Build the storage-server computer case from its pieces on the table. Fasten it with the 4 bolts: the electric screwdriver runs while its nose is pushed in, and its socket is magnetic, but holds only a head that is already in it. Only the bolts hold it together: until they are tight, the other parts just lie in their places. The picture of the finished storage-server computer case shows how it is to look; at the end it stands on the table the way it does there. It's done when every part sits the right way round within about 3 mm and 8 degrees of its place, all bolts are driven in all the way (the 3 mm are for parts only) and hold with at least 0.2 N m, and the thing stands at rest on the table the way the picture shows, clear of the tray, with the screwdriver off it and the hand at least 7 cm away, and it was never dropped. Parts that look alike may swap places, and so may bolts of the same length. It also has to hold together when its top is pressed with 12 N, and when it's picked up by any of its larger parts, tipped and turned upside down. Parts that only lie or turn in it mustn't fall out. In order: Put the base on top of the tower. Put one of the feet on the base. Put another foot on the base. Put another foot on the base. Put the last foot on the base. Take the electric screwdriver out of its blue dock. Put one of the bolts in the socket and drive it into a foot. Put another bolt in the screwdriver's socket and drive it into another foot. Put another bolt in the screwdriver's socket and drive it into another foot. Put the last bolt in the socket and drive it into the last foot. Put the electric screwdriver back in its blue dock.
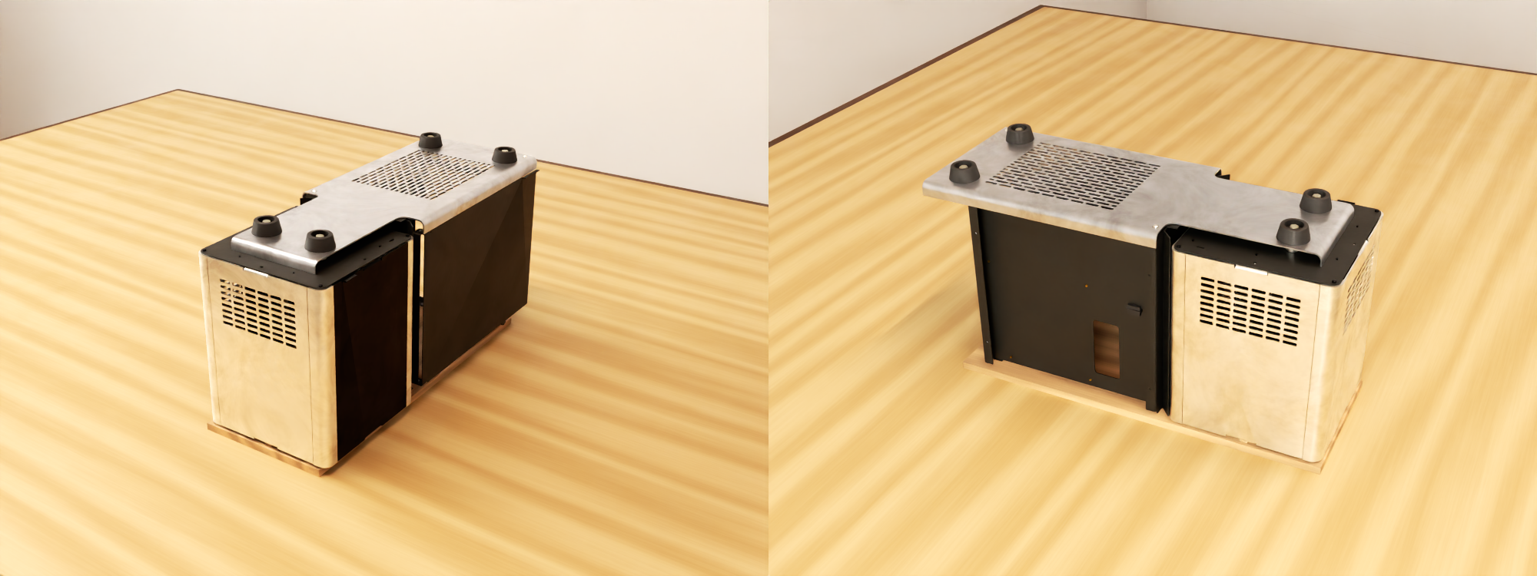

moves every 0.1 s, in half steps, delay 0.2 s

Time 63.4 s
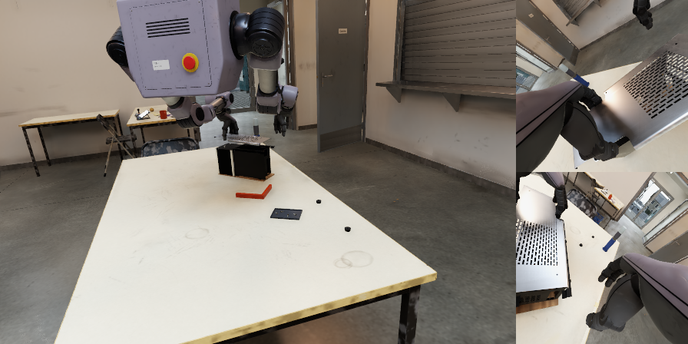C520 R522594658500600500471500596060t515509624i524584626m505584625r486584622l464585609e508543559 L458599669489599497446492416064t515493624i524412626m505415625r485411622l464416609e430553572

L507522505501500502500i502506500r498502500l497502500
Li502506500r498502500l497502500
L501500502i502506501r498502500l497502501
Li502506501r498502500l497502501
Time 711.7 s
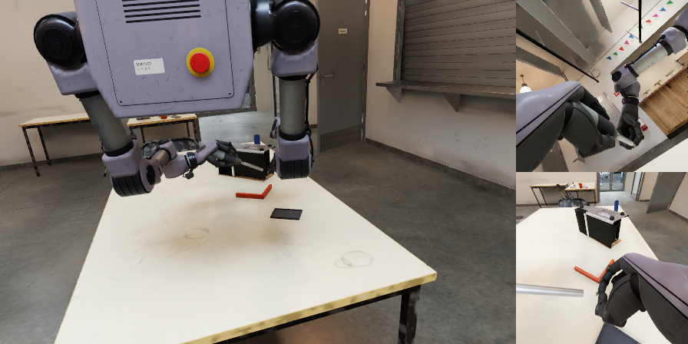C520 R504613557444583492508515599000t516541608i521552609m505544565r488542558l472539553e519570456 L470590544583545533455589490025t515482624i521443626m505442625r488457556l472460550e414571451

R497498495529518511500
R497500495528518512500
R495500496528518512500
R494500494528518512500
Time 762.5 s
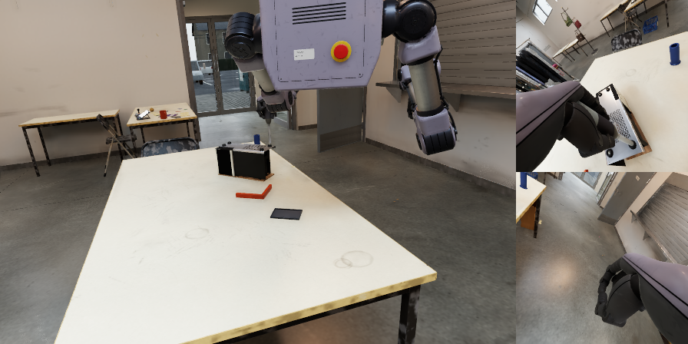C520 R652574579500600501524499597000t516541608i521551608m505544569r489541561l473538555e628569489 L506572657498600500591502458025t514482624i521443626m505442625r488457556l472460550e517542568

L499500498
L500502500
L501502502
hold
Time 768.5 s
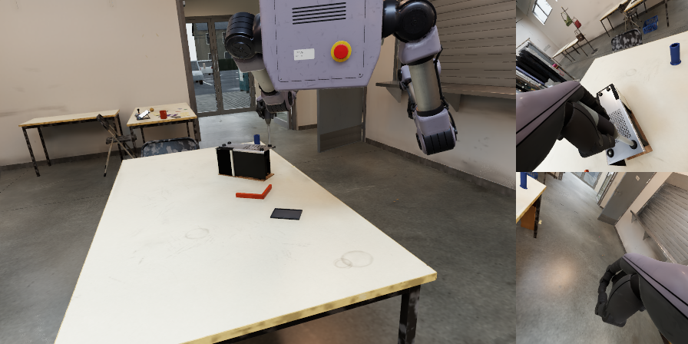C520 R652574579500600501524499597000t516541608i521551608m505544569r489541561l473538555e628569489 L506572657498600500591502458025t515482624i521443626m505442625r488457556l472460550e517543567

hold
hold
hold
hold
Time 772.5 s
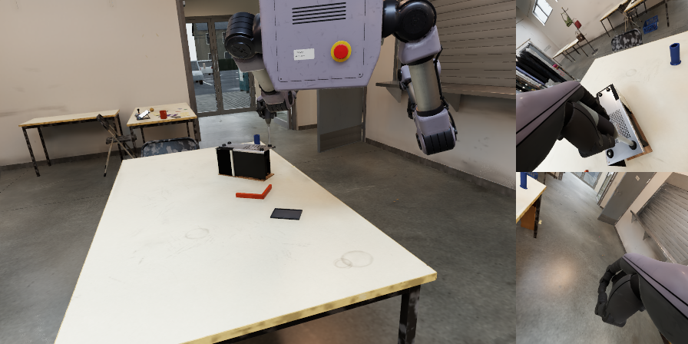C520 R652574579500600501524499597000t516541608i521551608m505544569r489541561l473538555e628569489 L506572657498600500591502458025t514482624i521443626m505442625r488457556l472460550e517542568

L497500502
hold
L497498499
L498498497
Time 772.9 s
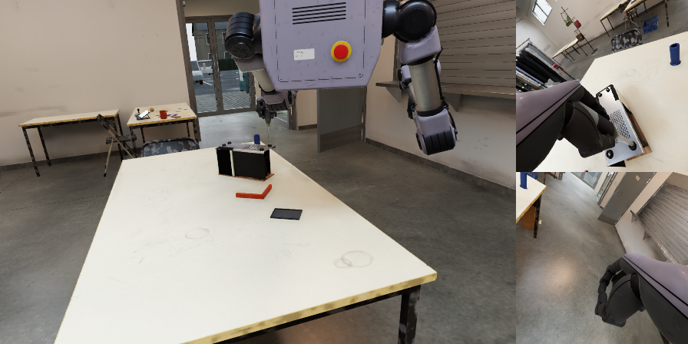C520 R652574579500600501524499597000t516541608i521551608m505544569r489541561l473538555e628569489 L506572658498600500591502458025t514482624i521443626m505442625r488457556l472460550e517542568

hold
L501500497
L503500498
hold
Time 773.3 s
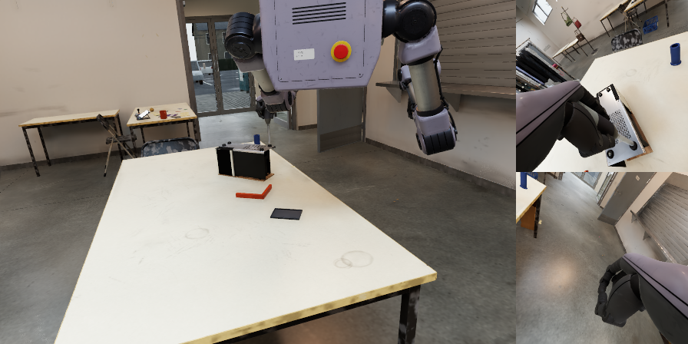C520 R652574579500600501524499597000t516541608i521551608m505544569r489541561l473538555e628569489 L505572657498600500591502458025t515482624i521443626m505442625r488457556l472460550e517543568

L503500501
L504498502
hold
L502500503
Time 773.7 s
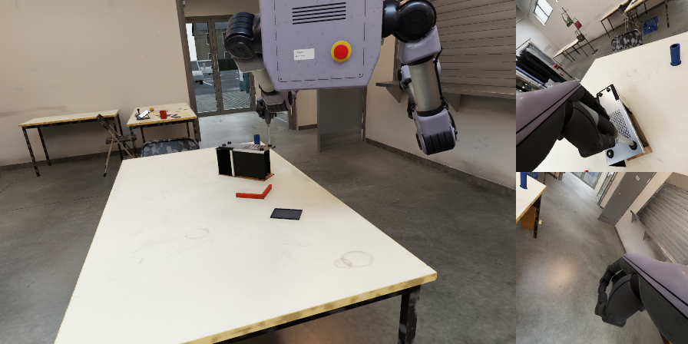C520 R652574579500600501524499597000t516541608i521551608m505544569r489541561l473538555e628569489 L506572657498600500591502458025t515482624i521443626m505442625r488457556l472460550e517543567

hold
L499500503
L497500502
L497498502
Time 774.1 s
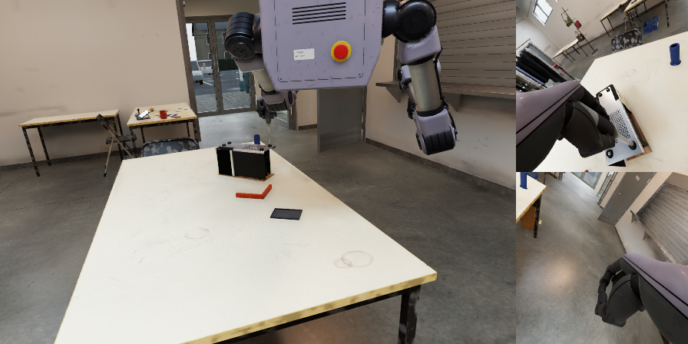C520 R652574579500600501524499597000t516541608i521551608m505544569r489541561l473538555e628569489 L506572657498600500591502458025t514482624i521443626m505442625r488457556l472460550e517542568

L497498499
L499498498
hold
hold
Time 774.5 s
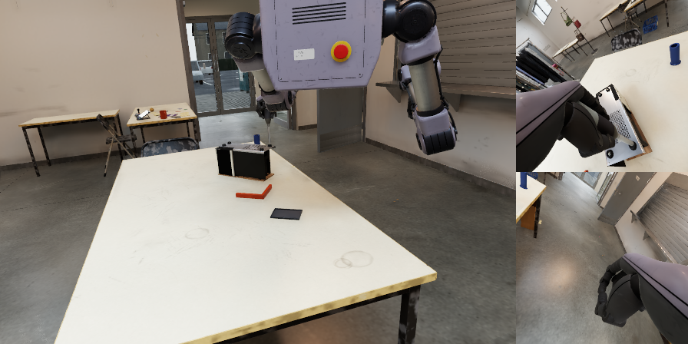C520 R652574579500600501524499597000t516541608i521551608m505544569r489541561l473538555e628569489 L505572657498600500591502458025t515482624i521443626m505442625r488457556l472460550e517542568

hold
hold
hold
hold
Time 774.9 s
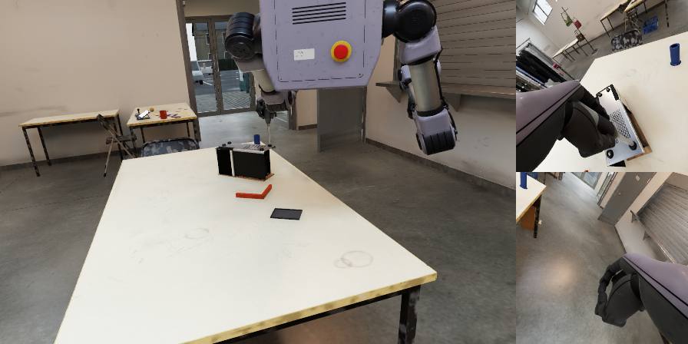C520 R652574579500600501524499597000t516541608i521551608m505544569r489541561l473538555e628569489 L506572657498600500591502458025t515482624i521443626m505442625r488457556l472460550e517542568

hold
hold
hold
hold
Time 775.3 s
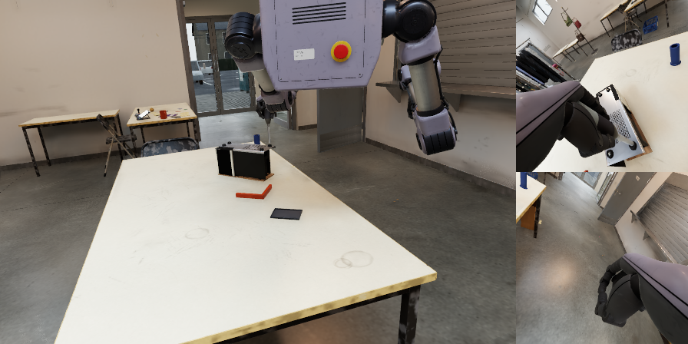C520 R652574579500600501524499597000t516541608i521551608m505544569r489541561l473538555e628569489 L506572657498600500591502458025t515482624i521443626m505442625r488457556l472460550e517542568

hold
hold
hold
L500500500
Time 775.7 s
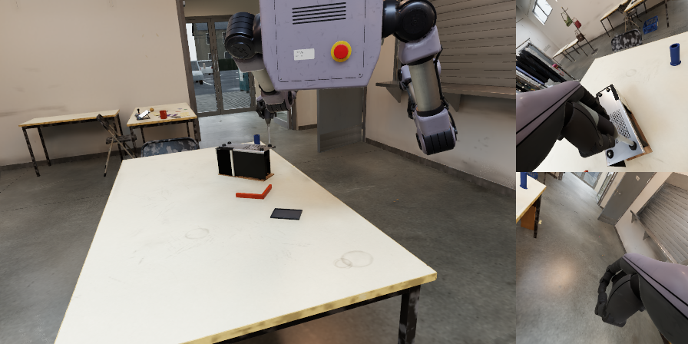C520 R652574579500600501524499597000t516541608i521551608m505544569r489541561l473538555e628569489 L506572657498600500591502458025t515482624i521443626m505442625r488457556l472460550e517542568

L500502500
L500504500
L500506500
L500498500
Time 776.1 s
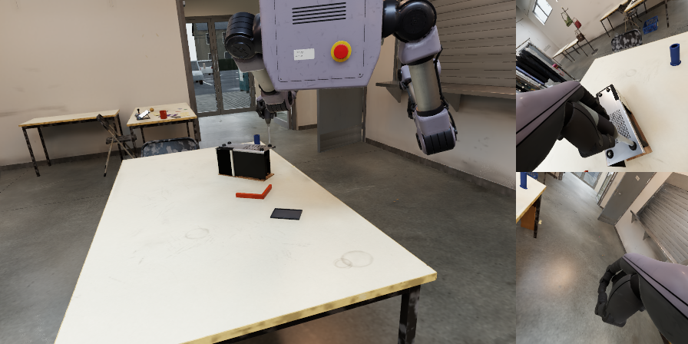C520 R652574579500600501524499597000t516541608i521551608m505544569r489541561l473538555e628569489 L506572657498600500591502458025t515482624i521443626m505442625r488457556l472460550e517542568

hold
hold
hold
hold
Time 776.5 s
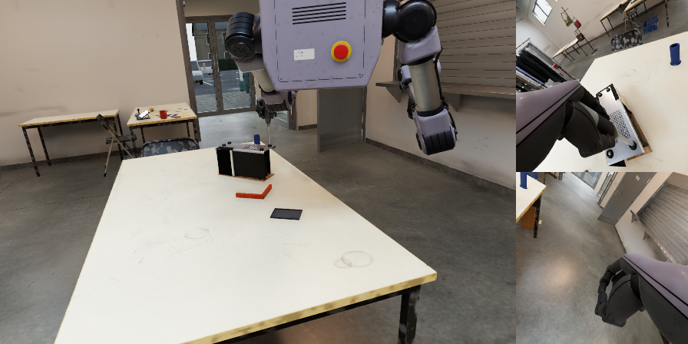C520 R652574579500600501524499597000t516541608i521551608m505544569r489541561l473538555e628569489 L506572657498600500591502458025t515482624i521443626m505442625r488457556l472460550e517542568

hold
hold
hold
hold
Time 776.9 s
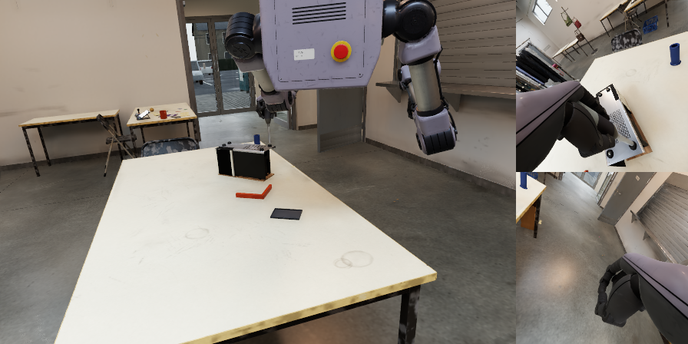C520 R652574579500600501524499597000t516541608i521551608m505544569r489541561l473538555e628569489 L506572657498600500591502458025t515482624i521443626m505442625r488457556l472460550e517542568

hold
hold
hold
hold
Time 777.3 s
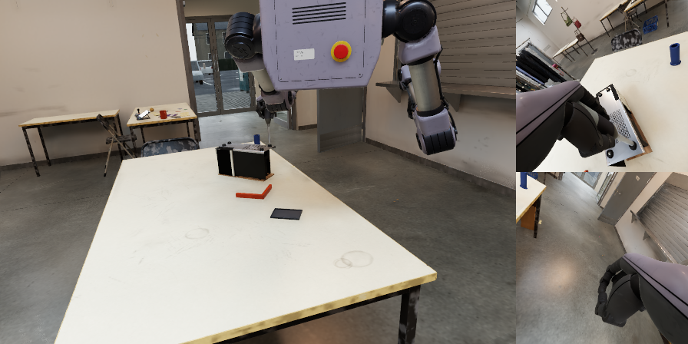C520 R652574579500600501524499597000t516541608i521551608m505544569r489541561l473538555e628569489 L506572657498600500591502458025t515482624i521443626m505442625r488457556l472460550e517542568

hold
hold
hold
hold
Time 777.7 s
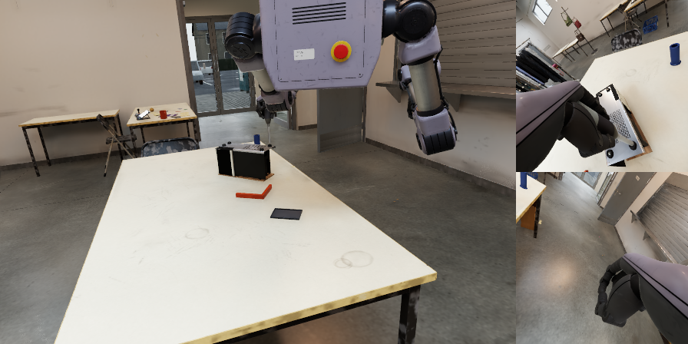C520 R652574579500600501524499597000t516541608i521551608m505544569r489541561l473538555e628569489 L506572657498600500591502458025t515482624i521443626m505442625r488457556l472460550e517542568

hold
hold
hold
hold
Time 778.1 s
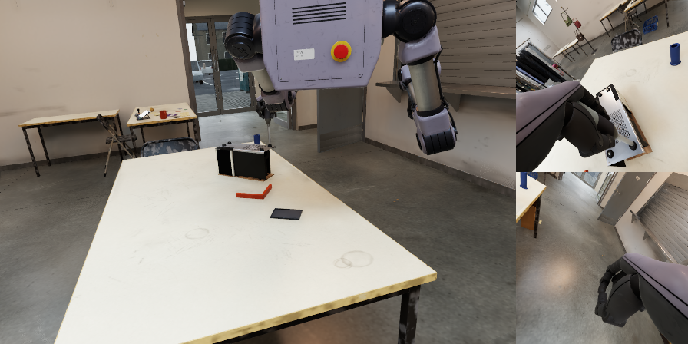C520 R652574579500600501524499597000t516541608i521551608m505544569r489541561l473538555e628569489 L506572657498600500591502458025t515482624i521443626m505442625r488457556l472460550e517542568

hold
hold
hold
hold
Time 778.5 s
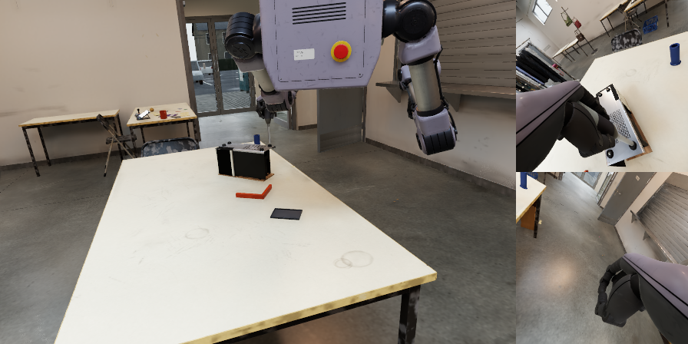C520 R652574579500600501524499597000t516541608i521551608m505544569r489541561l473538555e628569489 L506572657498600500591502458025t515482624i521443626m505442625r488457556l472460550e517542568

hold
hold
hold
hold
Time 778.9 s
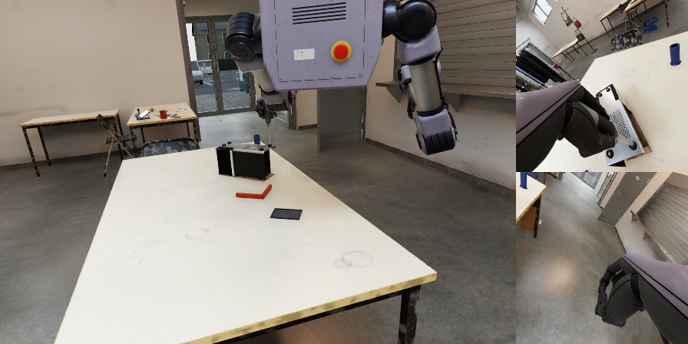C520 R652574579500600501524499597000t516541608i521551608m505544569r489541561l473538555e628569489 L506572657498600500591502458025t515482624i521443626m505442625r488457556l472460550e517542568

hold
hold
hold
hold
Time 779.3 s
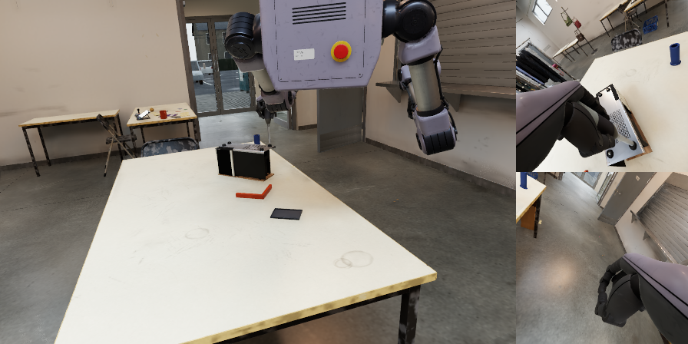C520 R652574579500600501524499597000t516541608i521551608m505544569r489541561l473538555e628569489 L506572657498600500591502458025t515482624i521443626m505442625r488457556l472460550e517542568

hold
hold
Lt505455482
hold
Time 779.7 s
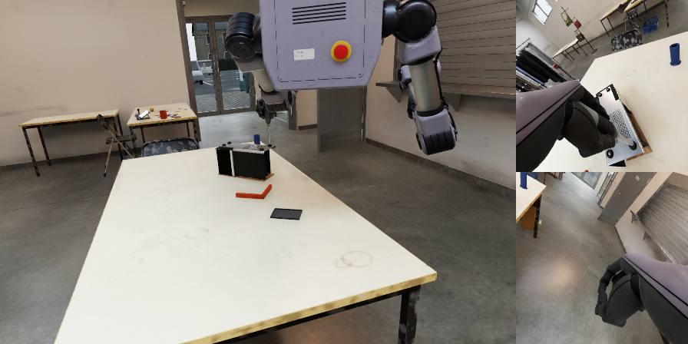C520 R652574579500600501524499597000t516541608i521551608m505544569r489541561l473538555e628569489 L506572657498600500591502458025t515482624i521443626m505442625r488457556l472460550e517542568

hold
L499498503
L500498504
L500500504
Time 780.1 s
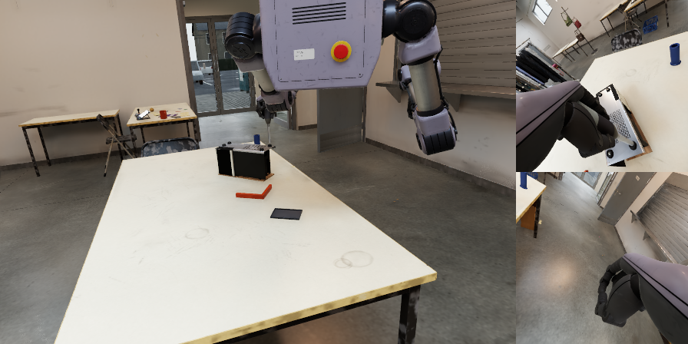C520 R652574579500600501524499597000t516541608i521551608m505544569r489541561l473538555e628569489 L506572657498600500591502458025t514482624i521443626m505442625r488457556l472460550e517542568

hold
L499500498
hold
L502498499
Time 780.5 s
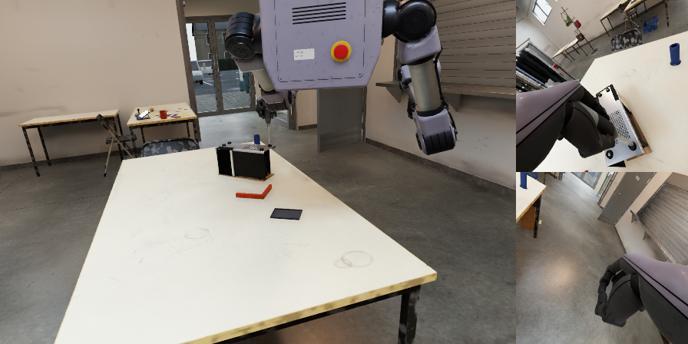C520 R652574579500600501524499597000t516541608i521551608m505544569r489541561l473538555e628569489 L506572658498600500591502458025t514482624i521443626m505442625r488457556l472460550e517542568

hold
L503500501t505455483
hold
L502500503
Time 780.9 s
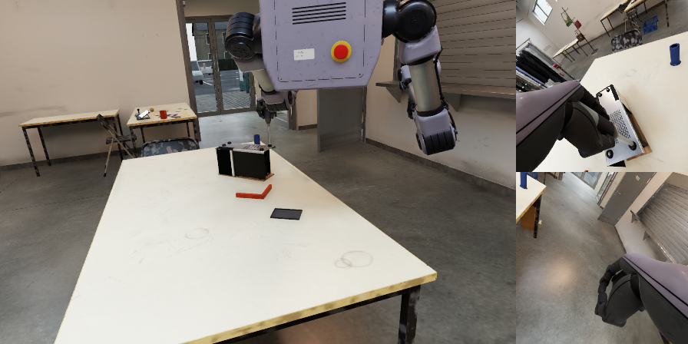C520 R652574579500600501524499597000t516541608i521551608m505544569r489541561l473538555e628569489 L506572657498600500591502458025t514482624i521443626m505442625r488457556l472460550e517542568

hold
L500498504
L499498503
L498498501
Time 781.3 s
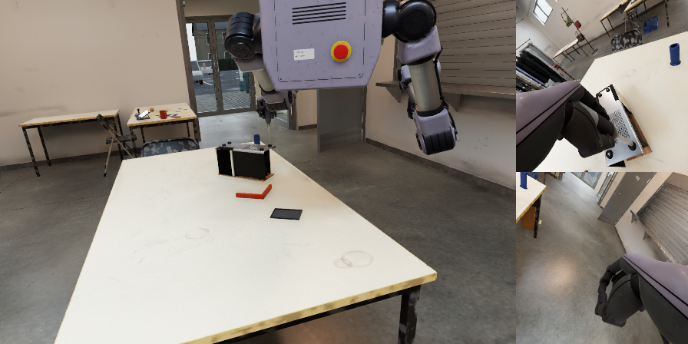C520 R652574579500600501524499597000t516541608i521551608m505544569r489541561l473538555e628569489 L506572658498600500591502458025t514482624i521443626m505442625r488457556l472460550e517541568

L496500500
hold
L497498499
L498498497
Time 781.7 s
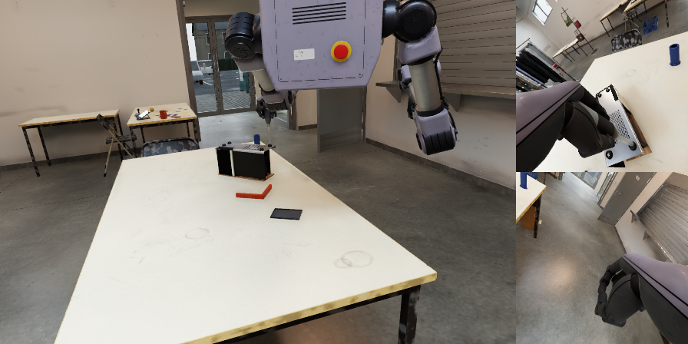C520 R652574579500600501524499597000t516541608i521551608m505544569r489541561l473538555e628569489 L506572658498600500591502458025t514482624i521443626m505442625r488457556l472460550e517541568

hold
L501500497
L503500498
L504500500t506455482
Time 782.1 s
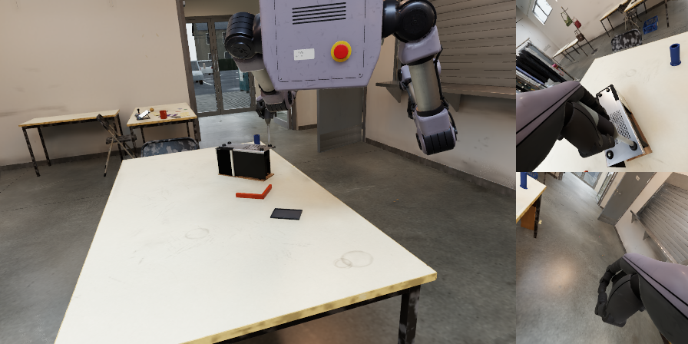C520 R652574579500600501524499597000t516541608i521551608m505544569r489541561l473538555e628569489 L505572658498600500591502458025t514482624i521443626m505442625r488457556l472460550e517542568

Lt506455483
L503498501
L504498502
L502500503
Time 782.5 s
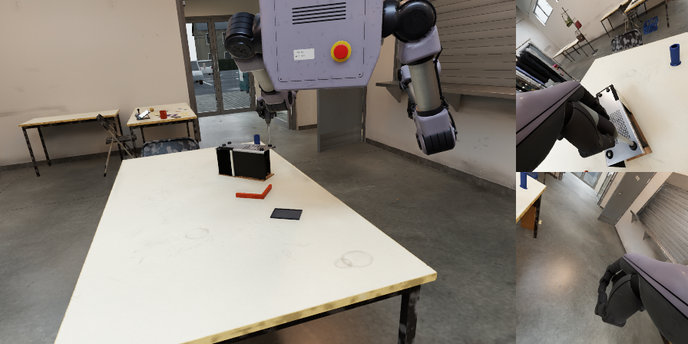C520 R652574579500600501524499597000t516541608i521551608m505544569r489541561l473538555e628569489 L506572658498600500591502458025t514482624i521443626m505442625r488457556l472460550e517542568

L500500504
L499500503
L498500501
L497498499
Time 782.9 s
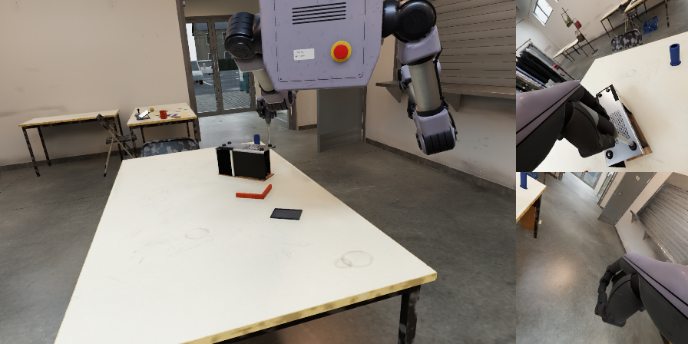C520 R652574579500600501524499597000t516541608i521551608m505544569r489541561l473538555e628569489 L506572658498600500591502458025t514482624i521443626m505442625r488457556l472460550e517541568

hold
hold
L500500500
hold
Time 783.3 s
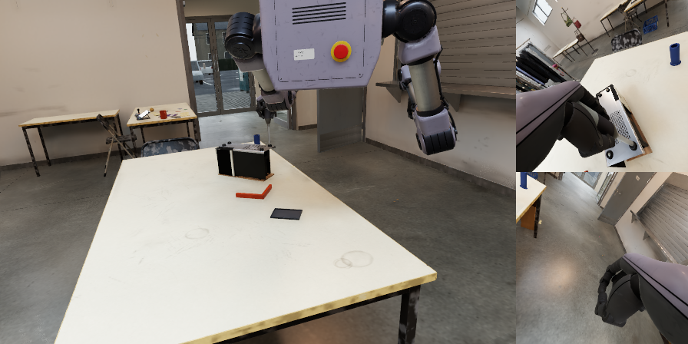C520 R652574579500600501524499597000t516541608i521551608m505544569r489541561l473538555e628569489 L506572658498600500591502458025t514482624i521443626m505442625r488457556l472460550e517542568

hold
hold
hold
hold
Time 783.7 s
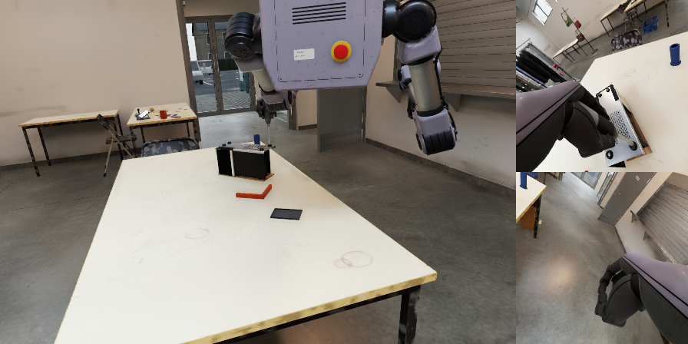C520 R652574579500600501524499597000t516541608i521551608m505544569r489541561l473538555e628569489 L506572658498600500591502458025t514482624i521443626m505442625r488457556l472460550e517542568

hold
hold
hold
hold
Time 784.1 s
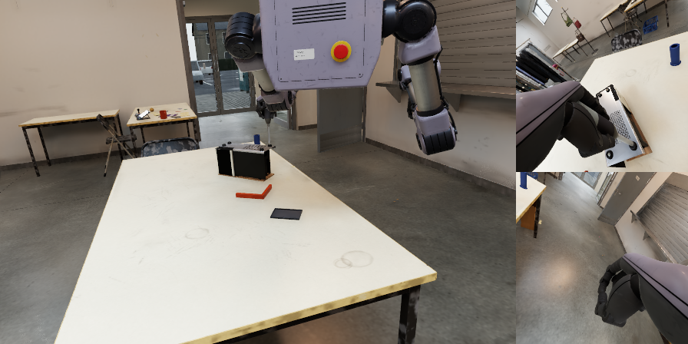C520 R652574579500600501524499597000t516541608i521551608m505544569r489541561l473538555e628569489 L506572658498600500591502458025t514482624i521443626m505442625r488457556l472460550e517542568

hold
L500498500
hold
L500500500
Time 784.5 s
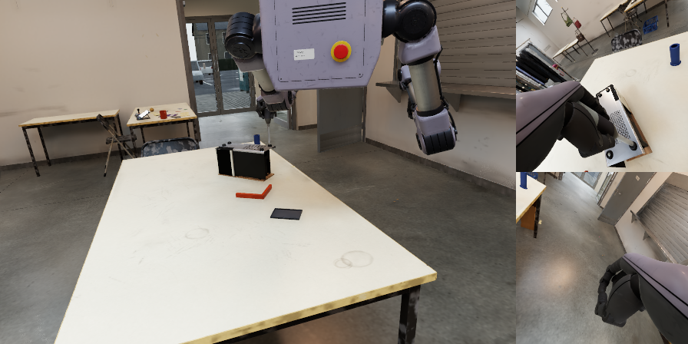C520 R652574579500600501524499597000t516541608i521551608m505544569r489541561l473538555e628569489 L506572658498600500591502458025t514482624i521443626m505442625r488457556l472460550e517542568

L500502500
L500504500
L500506500
L500498500
